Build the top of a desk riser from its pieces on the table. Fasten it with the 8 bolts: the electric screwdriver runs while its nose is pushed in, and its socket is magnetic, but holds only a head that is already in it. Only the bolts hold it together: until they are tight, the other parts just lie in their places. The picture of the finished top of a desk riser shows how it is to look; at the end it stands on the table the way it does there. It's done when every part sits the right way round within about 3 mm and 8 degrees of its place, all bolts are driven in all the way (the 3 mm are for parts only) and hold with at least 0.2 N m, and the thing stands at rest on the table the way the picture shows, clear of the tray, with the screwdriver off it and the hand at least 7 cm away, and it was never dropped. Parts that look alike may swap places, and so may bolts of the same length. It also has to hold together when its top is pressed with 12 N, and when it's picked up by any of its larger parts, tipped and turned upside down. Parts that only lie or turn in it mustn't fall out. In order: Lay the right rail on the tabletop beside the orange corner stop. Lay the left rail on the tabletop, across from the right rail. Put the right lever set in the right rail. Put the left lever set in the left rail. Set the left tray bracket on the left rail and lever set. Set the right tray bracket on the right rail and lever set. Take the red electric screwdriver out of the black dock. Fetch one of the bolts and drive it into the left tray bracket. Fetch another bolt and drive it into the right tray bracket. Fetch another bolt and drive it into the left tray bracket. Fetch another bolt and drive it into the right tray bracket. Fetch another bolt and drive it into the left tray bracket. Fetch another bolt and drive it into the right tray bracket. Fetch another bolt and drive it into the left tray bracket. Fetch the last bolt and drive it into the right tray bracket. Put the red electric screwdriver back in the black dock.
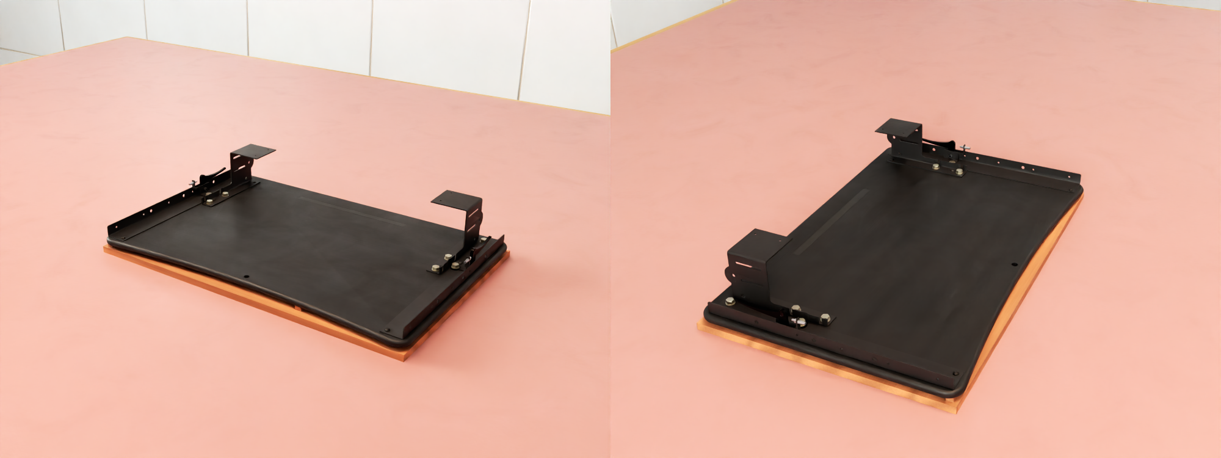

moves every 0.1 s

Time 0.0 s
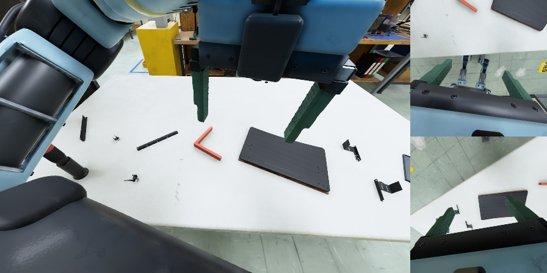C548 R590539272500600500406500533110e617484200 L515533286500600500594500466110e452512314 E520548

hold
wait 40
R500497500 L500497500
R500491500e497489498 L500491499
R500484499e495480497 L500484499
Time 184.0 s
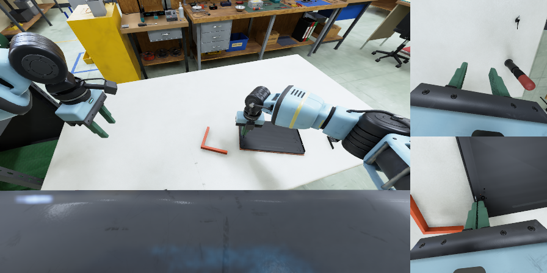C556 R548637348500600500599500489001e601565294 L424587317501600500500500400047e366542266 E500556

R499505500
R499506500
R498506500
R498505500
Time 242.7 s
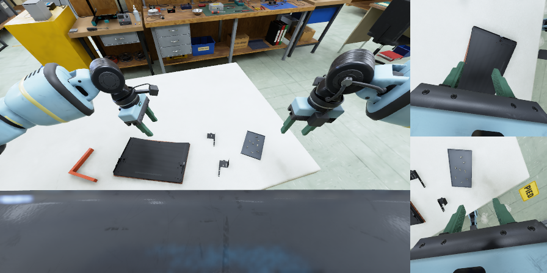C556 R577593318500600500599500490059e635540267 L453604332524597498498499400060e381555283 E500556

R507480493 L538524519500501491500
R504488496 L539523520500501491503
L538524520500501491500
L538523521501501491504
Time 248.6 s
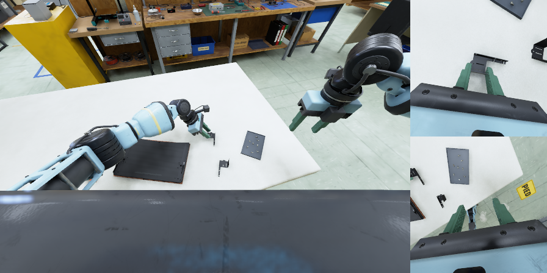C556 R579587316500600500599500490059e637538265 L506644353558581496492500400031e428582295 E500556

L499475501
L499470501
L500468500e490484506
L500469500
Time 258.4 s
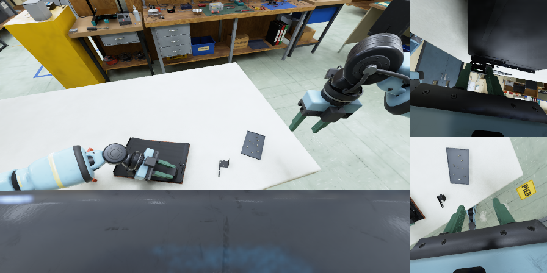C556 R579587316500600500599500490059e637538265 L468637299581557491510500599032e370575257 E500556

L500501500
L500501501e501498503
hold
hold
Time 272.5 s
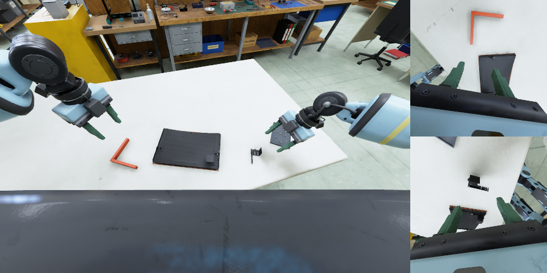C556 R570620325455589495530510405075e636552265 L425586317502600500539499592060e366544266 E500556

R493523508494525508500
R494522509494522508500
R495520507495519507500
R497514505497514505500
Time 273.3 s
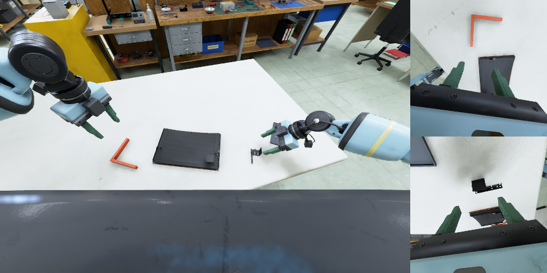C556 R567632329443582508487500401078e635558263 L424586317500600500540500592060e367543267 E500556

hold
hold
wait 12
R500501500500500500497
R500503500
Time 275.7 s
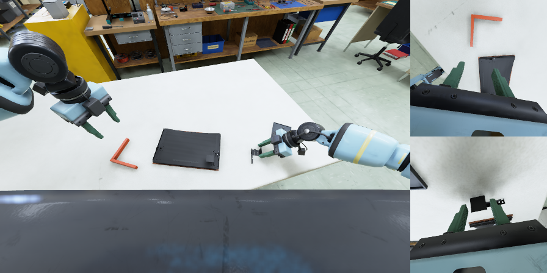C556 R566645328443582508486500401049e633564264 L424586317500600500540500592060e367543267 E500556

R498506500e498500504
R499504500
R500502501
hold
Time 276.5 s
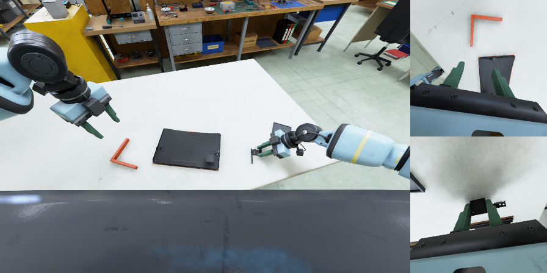C556 R566646328443582508486500401031e632564266 L424586317500600500540500592060e367543267 E500556

R500500500500500500490
R500500500500500500490
R500500500500500500490
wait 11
R500498500
R500494500
R500489500
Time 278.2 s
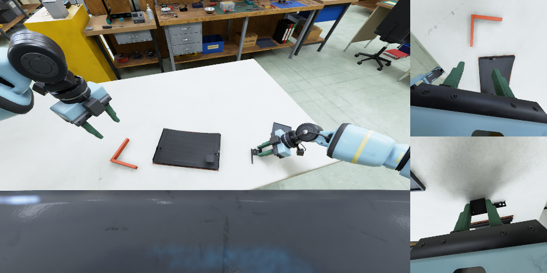C556 R566645328443582508486500401031e633563265 L424586317500600500540500592060e367543267 E500556

R500483500
R500477500
R500471500
R501468500
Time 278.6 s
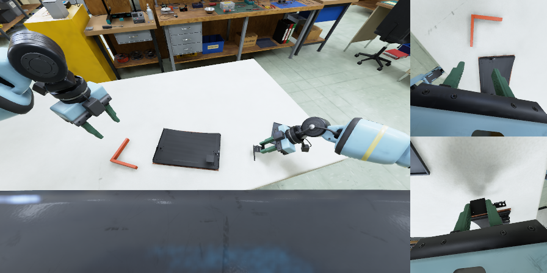C556 R566637328443582508486500401031e635559263 L424586317500600500540500592060e367543267 E500556

R501469500
R501473500
R499479500
R499486500
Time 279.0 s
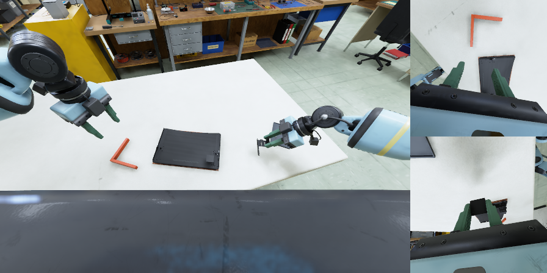C556 R566623328443582508486500401031e637554261 L424586317500600500540500592060e367543267 E500556

R499493500
R500497500
R500499500
hold
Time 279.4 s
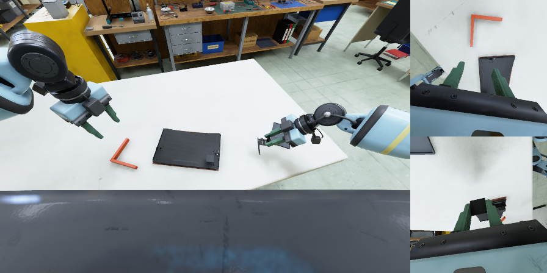C556 R566621328443582508486500401031e638554261 L424586317500600500540500592060e367543267 E500556

hold
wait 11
B499502500
B498507500
B497513500
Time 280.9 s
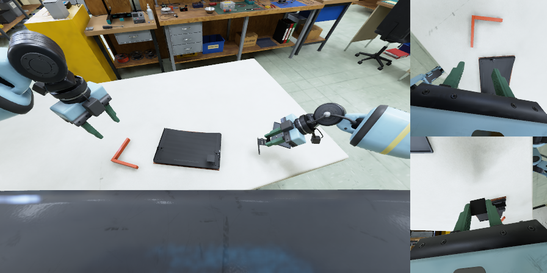C556 R566622328443582508486500401031e637554261 L424586317500600500540500592060e367543267 E500556

B496519500
B495523500
B493527500
B492531499
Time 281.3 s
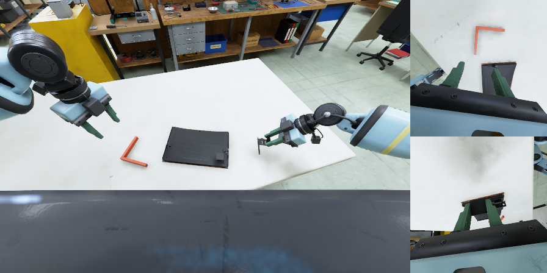C556 R566622328443582508486500401031e637554261 L424586317500600500540500592060e366543267 E500556

B492533499
B492534500
B492535500
B492535500
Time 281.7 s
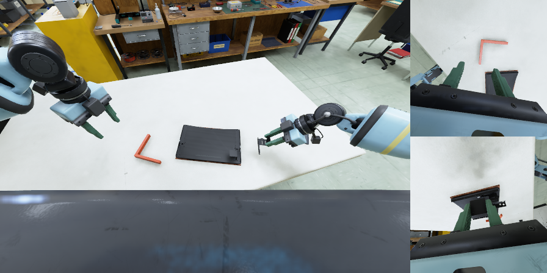C556 R566621328443582508486500401031e637554261 L424586317500600500540500592060e367543267 E500556

B492533500
B492530500
B493527499
B494523499
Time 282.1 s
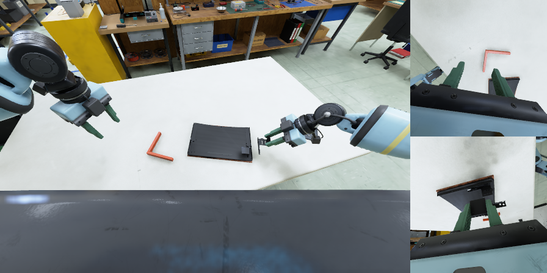C556 R566621328443582508486500401031e639554262 L424586317500600500540500592060e368543267 E500556

B496519500
B497513500
B498507500
hold
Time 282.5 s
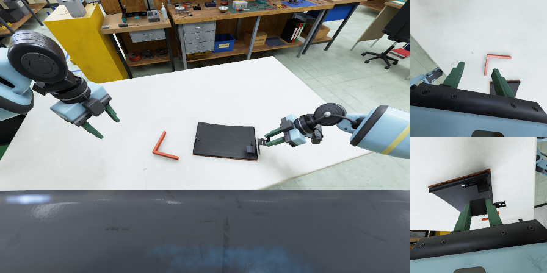C556 R566621328443582508486500401031e638554261 L424586317500600500540500592060e367543267 E500556

hold
hold
hold
hold
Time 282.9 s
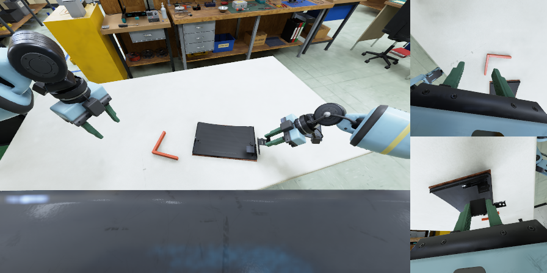C556 R566621328443582508486500401031e638554261 L424586317500600500540500592060e367543267 E500556

hold
hold
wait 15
R500498500
R500493500
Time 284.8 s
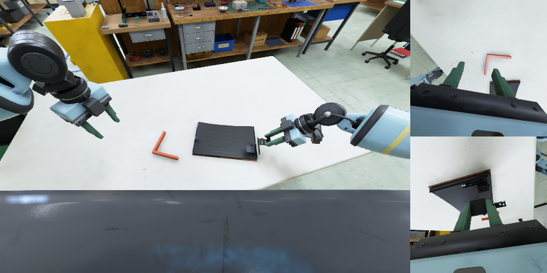C556 R566621328443582508486500401031e637554261 L424586317500600500540500592060e367543267 E500556

R500484500
R501474500
R500466500
R499460500
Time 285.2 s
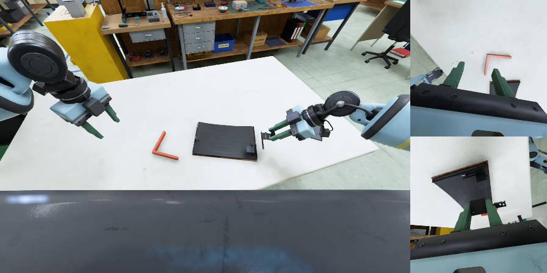C556 R566608328443582508486500401031e639550260 L424586317500600500540500592060e367543267 E500556

R499458500
R500461500
R500468499
R500479500
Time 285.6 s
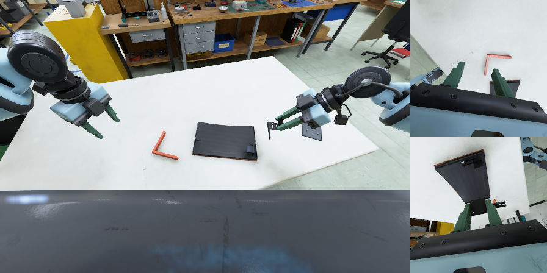C556 R566593328443582508486500401031e640546259 L424586317500600500540500592060e367543267 E500556

R500488500
hold
hold
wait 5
R499499500
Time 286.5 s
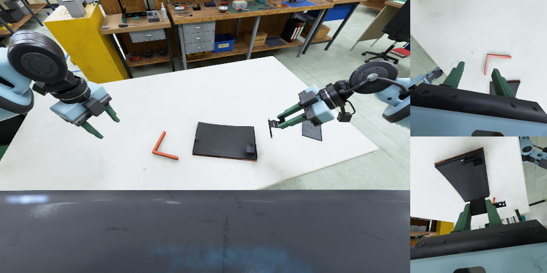C556 R566591327443582508486500401031e640545259 L424586317500600500540500592060e367543267 E500556

R497498501500500501500
R491493502499501503500e498496505
R483487504497502506500
R475479506496503509500
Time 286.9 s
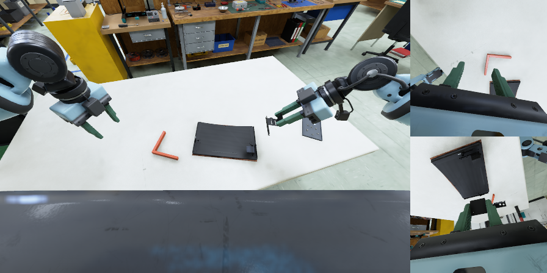C556 R562587328439579507485497401031e639544261 L424586317500600500540500592060e367543267 E500556

R470472509495505513500e493493513
R467465512494509516500
R467458516494512519500e494488510
R471455519494515522500e497486506
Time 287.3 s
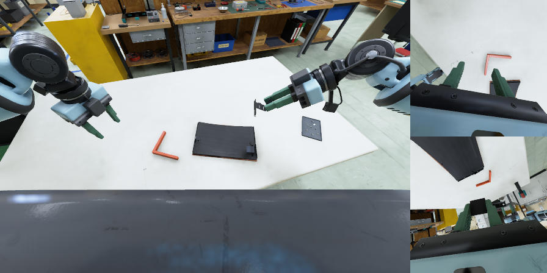C556 R548573334424564510474484405031e636541267 L424586317500600500540500592060e367544267 E500556

R478454522495517523500e500486501
R486460522497518522500e501489498
R491462523499518520500e502489495
R496467523500517519500e502491495
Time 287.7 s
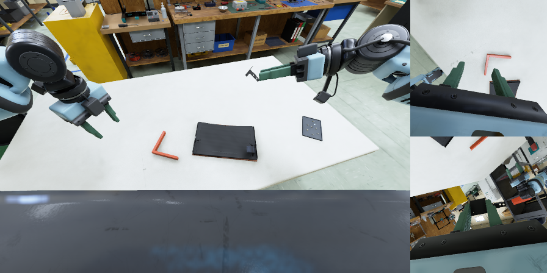C556 R540554344412537529458468415031e636535266 L424586317500600500540500592060e367543267 E500556

R500471523501517519500e502493496
R503476523502517517500e502497497
R505479522503516515500e501502498
R507483519504514513500
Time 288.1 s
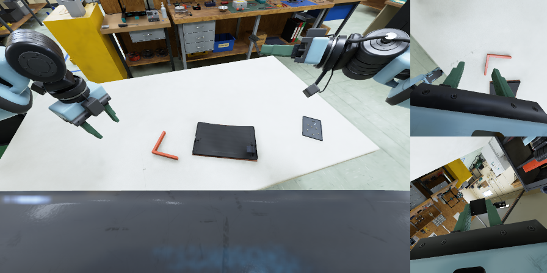C556 R541543352414516549449458425031e636532265 L424585317500600500540500592060e367543266 E500556

R507489516504511510500e500513501
R506495513503509508500
R504494510502507506500
R504496507502505505500
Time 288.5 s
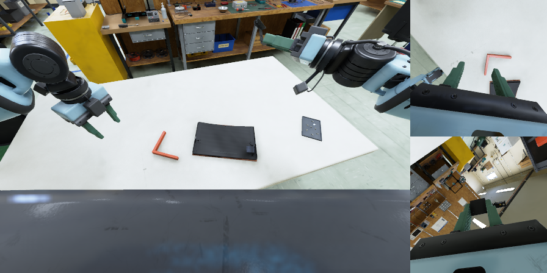C556 R544540360422501563443454431031e636539266 L424586317500600500540500592060e367544267 E500556

R503497505502503504500
R503499504501503502500
R502499503500502501500
R501499501500501501500
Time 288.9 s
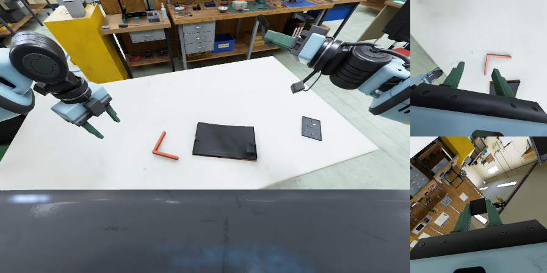C556 R545539362426497567442453434031e636543266 L424586317500600500540500592060e367544267 E500556

hold
R500500500
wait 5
R500500501
R500500502500501499500
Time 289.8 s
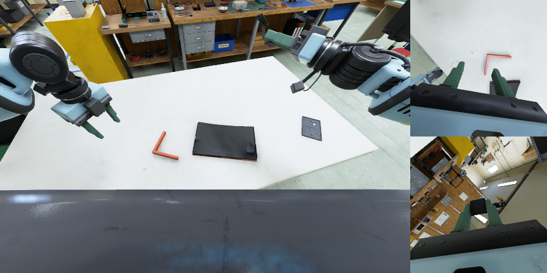C556 R545538362426496567442452434031e636543266 L424586317500600500540500592060e367544267 E500556

R501500503499502499500
R502500503499503499500
R503501504498503498500
R504502505498504498500
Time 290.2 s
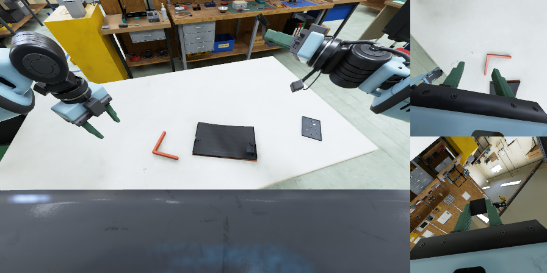C556 R546539364429499570439452437031e636540267 L424586317500600500540500592060e367544267 E500556

R505502507497505498500e499489501
R505504507496506497500
R507504509496508496500
R508506510495509495500e497486503
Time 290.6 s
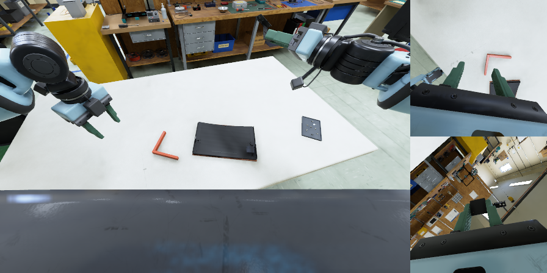C556 R549540367436506576431452446031e635534267 L424586317500600500540500592060e367544267 E500556

R509509510493510494500
R510513510491512494500e496491505
R511515509490514494500e496498506
R512520507488515493500e495501508
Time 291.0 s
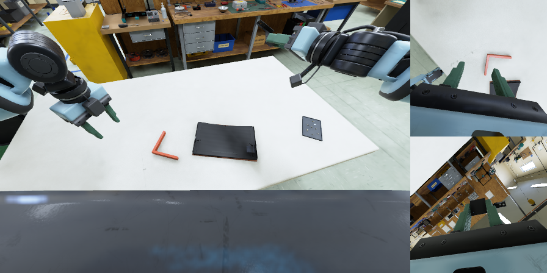C556 R553545371452521585419453466031e634530269 L424586317500600500540500592060e367543267 E500556

R512519506487515493500e493501510
R512524504486516494500
R512521502486516495500e491502513
R512524499484517496500e490505514
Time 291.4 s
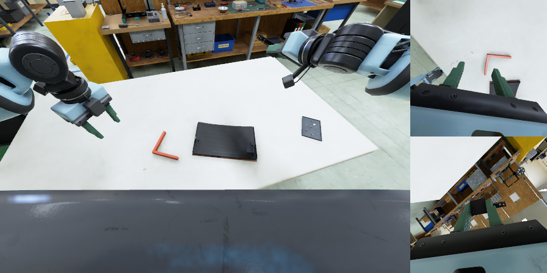C556 R559555373475543587410457495031e630530274 L424586317500600500540500592060e367544267 E500556

R513524495482517497500
R512523492481518497500e487499515
R512531487478519498500
R510532481476519500500e486504515
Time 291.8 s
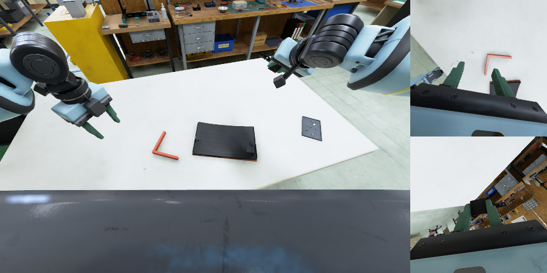C556 R564567369500568573412465532031e625531281 L424586317500600500540500592060e367544267 E500556

R510532473474519502500
R508535465472518504500
R506531459474516505500
R504524457477512506500
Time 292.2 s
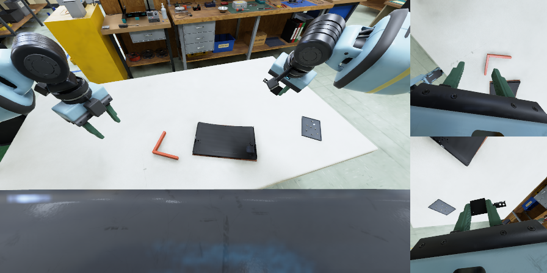C556 R568581355511591540427480565031e621534284 L424587317500600500540500592060e367544267 E500556

R503518458480507506500
R502512460482504506500
R502508461485502505500
R502504464488501504500
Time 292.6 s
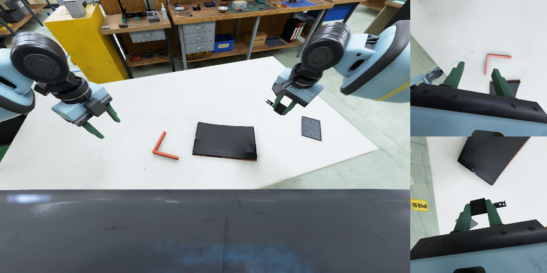C556 R568587336505599513433494574031e625537281 L424587317500600500540500592060e367544267 E500556

R502501469490499504500
R502500476492498503500
R501499483495499502500
R500499490497499501500
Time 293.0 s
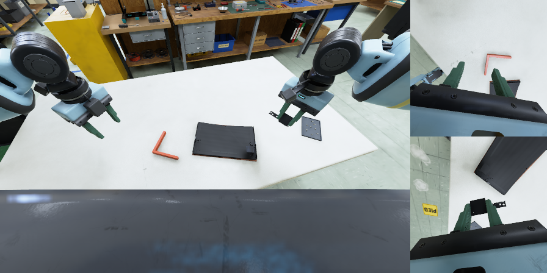C556 R569587325501600501432499574031e629538277 L424587317500600500540500592060e367544267 E500556

R500500496
hold
hold
hold
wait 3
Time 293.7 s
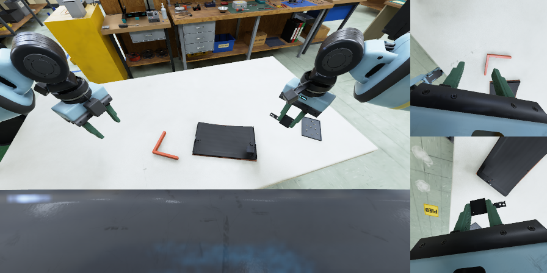C556 R569587324500600500432500573031e629538276 L424587317500600500540500592060e367544267 E500556

R497501500500501501500e500497501
R492505500499503503500
R485511499498505506500
R476516500497508510500
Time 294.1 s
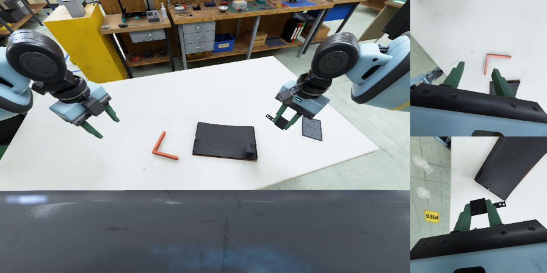C556 R564590324493600498436497577031e629537277 L424586317500600500540500592060e367543267 E500556

R469523500496511513500
R462527501495513516500
R458529501494515518500
R457530501494515519500e493521505
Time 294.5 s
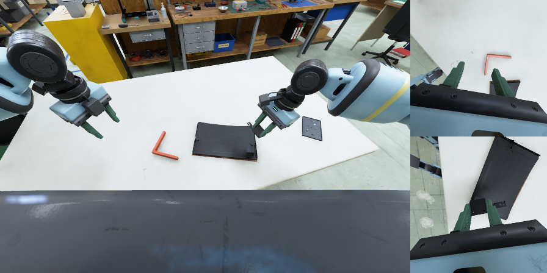C556 R547602324469595494455491589031e625546280 L424586317500600500540500592060e367543267 E500556

R457530501495515519500
R456529503495516518500
R457529503494516518500
R458528503494515518500
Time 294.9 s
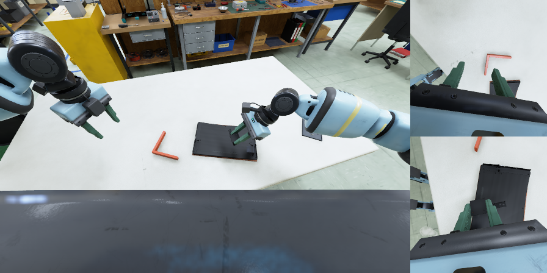C556 R528615325443582496480491598031e621557282 L424586317500600500540500592060e367543267 E500556

R458529502495515519500
R458529503495515519500e486532499
R461527503495514517500
R465523502496513515500
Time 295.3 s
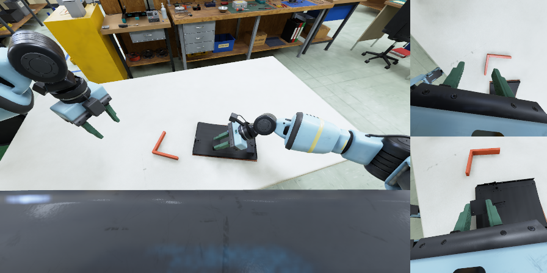C556 R510628326423564504503497600031e615572282 L424586317500600500540500592060e367543267 E500556

R473518502497510511500
R483512501498507507500
R491506501499504504500
R496503500
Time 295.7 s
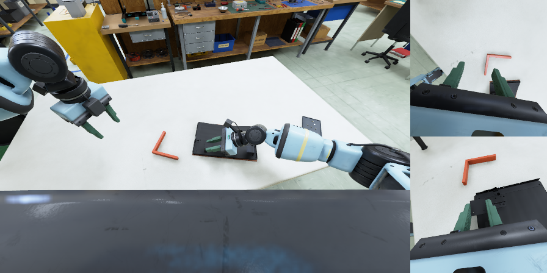C556 R503632327418557510512501599031e610579281 L424586317500600500540500592060e367543267 E500556

R499500500500500501500
hold
hold
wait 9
R499501501
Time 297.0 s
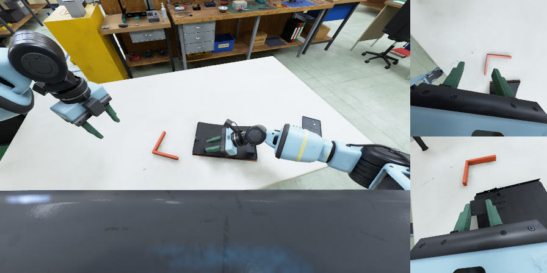C556 R503632327418556510512501599031e610580281 L424586317500600500540500592060e367543267 E500556

R497501502
R492501503
R488501505
R487503507
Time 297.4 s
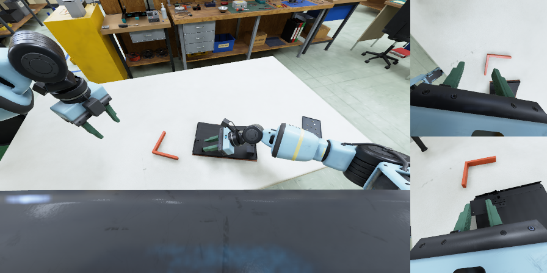C556 R500633328418556509512501599031e607581282 L424586317500600500540500592060e367543267 E500556

R489504507
R492505505500501500500
R495505502
R497505501
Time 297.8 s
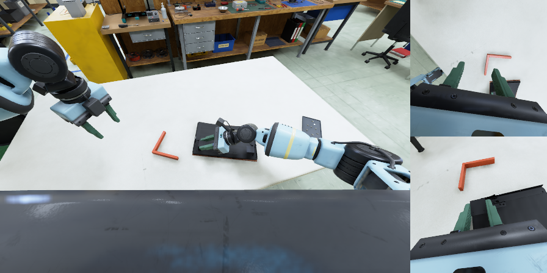C556 R496635330418556510513501599031e603582284 L424586317500600500540500592060e367543267 E500556

R498504501
R499503500
R499502500
hold
